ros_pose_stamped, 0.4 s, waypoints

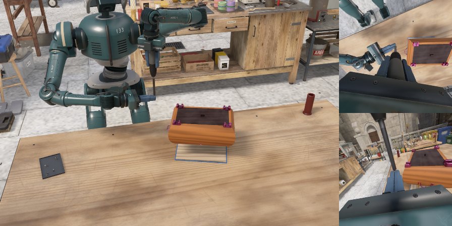R 421 171 232, -9 99 -9, 100 9 0, 1. L 422 180 402, 0 0 -100, 54 84 0, 32. Base. Camera 1783 12 994, -84 15 -53, 19 98 -3
right_pose: {position: {x: 0.4213, y: 0.1714, z: 0.2324}, orientation: {x: -0.500, y: -0.543, z: -0.455, w: 0.498}}
right_gripper: {position: 0.0010}
left_pose: {position: {x: 0.4221, y: 0.1798, z: 0.4018}, orientation: {x: 0.279, y: 0.960, z: -0.001, w: 0.002}}
left_gripper: {position: 0.0319}
base: {forward: 0.0000, left: 0.0000, turn_left: 0.000}

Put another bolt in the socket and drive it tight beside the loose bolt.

right_pose: {position: {x: 0.4209, y: 0.1714, z: 0.2364}, orientation: {x: -0.496, y: -0.541, z: -0.458, w: 0.501}}
right_gripper: {position: 0.0000}
left_pose: {position: {x: 0.4218, y: 0.1800, z: 0.3945}, orientation: {x: 0.278, y: 0.960, z: -0.001, w: 0.000}}
left_gripper: {position: 0.0000}
base: {forward: 0.0000, left: 0.0002, turn_left: 0.000}
